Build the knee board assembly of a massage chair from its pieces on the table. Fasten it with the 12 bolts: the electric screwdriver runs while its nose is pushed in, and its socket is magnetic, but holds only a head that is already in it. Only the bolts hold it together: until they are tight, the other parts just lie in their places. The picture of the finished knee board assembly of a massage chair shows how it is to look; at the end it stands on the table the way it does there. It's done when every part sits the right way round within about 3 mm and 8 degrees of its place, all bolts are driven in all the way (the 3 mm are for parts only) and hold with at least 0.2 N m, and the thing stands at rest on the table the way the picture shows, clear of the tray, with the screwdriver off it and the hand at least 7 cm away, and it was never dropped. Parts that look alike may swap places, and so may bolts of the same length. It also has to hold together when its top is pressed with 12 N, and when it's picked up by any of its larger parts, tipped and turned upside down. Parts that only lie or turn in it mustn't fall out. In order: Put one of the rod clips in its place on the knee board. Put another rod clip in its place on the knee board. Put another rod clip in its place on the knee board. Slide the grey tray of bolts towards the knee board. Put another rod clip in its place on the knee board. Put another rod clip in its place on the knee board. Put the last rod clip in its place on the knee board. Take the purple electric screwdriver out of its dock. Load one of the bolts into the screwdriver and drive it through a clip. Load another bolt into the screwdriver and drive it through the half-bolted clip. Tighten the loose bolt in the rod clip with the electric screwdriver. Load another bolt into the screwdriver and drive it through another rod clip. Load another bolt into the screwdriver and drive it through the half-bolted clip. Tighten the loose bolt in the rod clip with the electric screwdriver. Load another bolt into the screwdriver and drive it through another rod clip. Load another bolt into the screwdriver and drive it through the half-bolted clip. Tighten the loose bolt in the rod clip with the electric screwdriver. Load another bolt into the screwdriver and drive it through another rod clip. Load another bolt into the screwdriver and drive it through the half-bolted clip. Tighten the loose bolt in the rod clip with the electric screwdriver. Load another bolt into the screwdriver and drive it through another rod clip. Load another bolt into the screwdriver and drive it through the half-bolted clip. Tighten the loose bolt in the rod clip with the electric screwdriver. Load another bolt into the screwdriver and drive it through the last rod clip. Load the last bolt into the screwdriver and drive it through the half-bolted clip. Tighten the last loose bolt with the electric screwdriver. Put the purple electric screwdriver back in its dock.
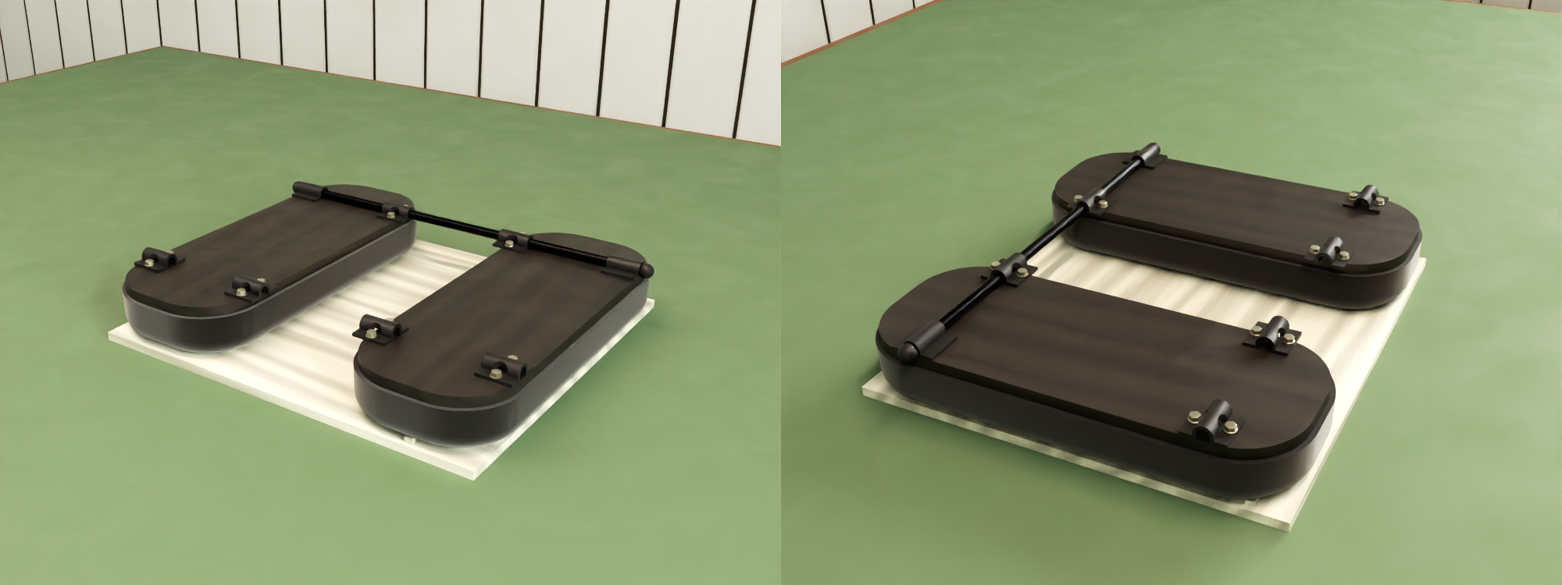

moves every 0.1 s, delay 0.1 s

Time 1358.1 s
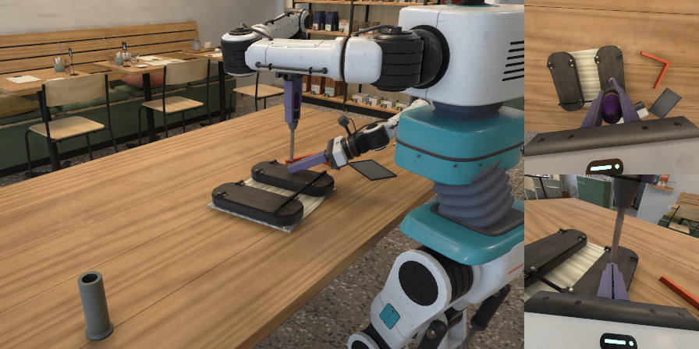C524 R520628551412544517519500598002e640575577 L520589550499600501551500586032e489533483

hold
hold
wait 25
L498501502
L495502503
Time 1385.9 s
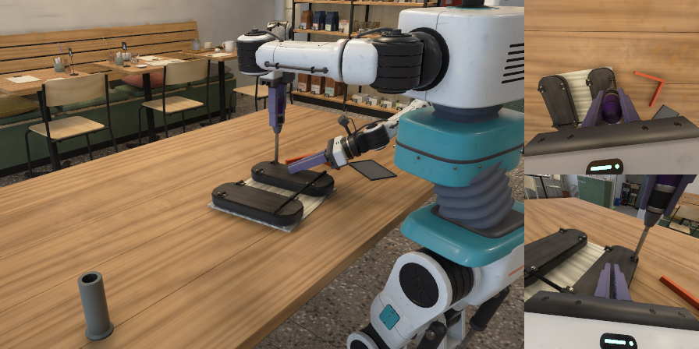C524 R520628551412545517518499598007e639575578 L509598568499600501554500584032e496535495

L498486502
L497489502
L497493501
hold
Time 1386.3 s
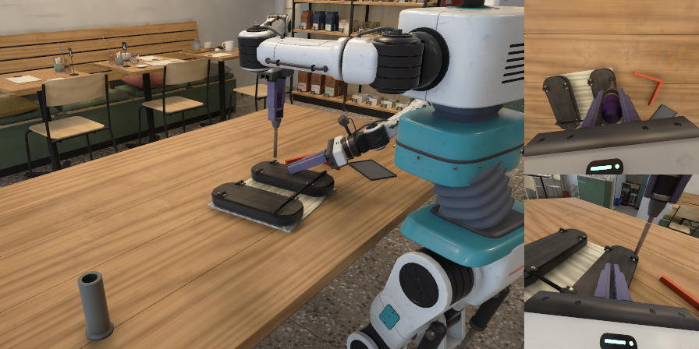C524 R520628551412545517518499598007e639575578 L508593569498600500554501584032e496532496

hold
hold
hold
hold
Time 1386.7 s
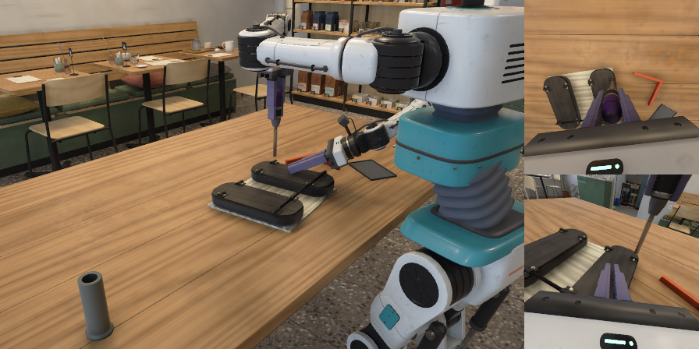C524 R520628551412545517518499598007e639575578 L508593569498600500554501584032e496532496

hold
hold
hold
hold
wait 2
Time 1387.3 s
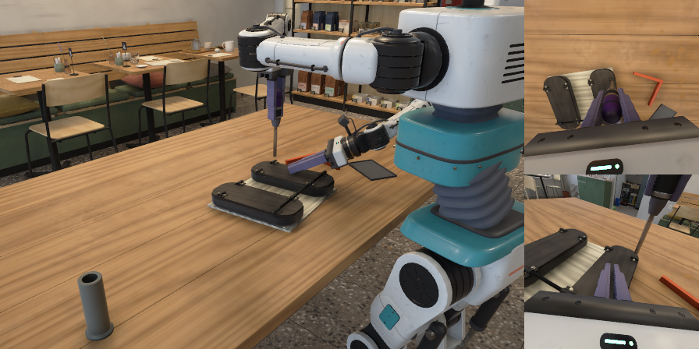C524 R520628551412545517518499598007e639575578 L508593569498600500554501584032e496532496

hold
hold
hold
hold
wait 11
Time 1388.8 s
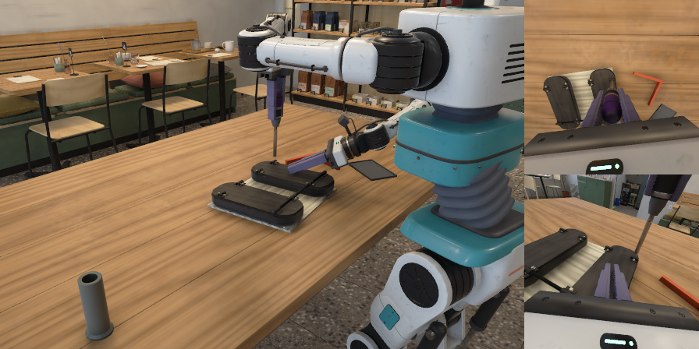C524 R520628551412545517518499598007e639575578 L508593569498600500554501584032e496532496

hold
hold
hold
hold
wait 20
